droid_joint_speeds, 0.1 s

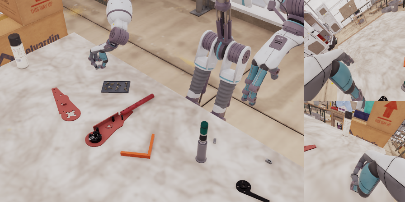R joints 1 72 -33 123 8 -83 143, 412 -504 780, 26 2 -97, 16 -99 3, 0, tips 24 43 133, 27 70 136, 9 56 79. L joints 34 79 11 112 78 -89 19, 556 551 1313, 0 0 -100, -100 0 0, 119, tips 21 14 152, 30 -130 154, 6 -130 154. Torso joints 542. Base. Camera 1337 900 1970, -52 -54 -66, -70 71 -3

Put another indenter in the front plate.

[0.06, 0.17, 0.13, 0.27, 0.21, -0.14, -0.12, 1.00, 0.000, 0.000, 0.000, 0.000, 0.000, 0.000, 0.000, 0.000, 0.000, -0.01, 0.00, 0.01, 0.01, 0.00, 0.00, 0.00, 0.00, 0.000, 0.000, 0.000, 0.000, 0.000, 0.000, 0.000, 0.000, 0.000, 0.002, 0.000, 0.000, 0.00]
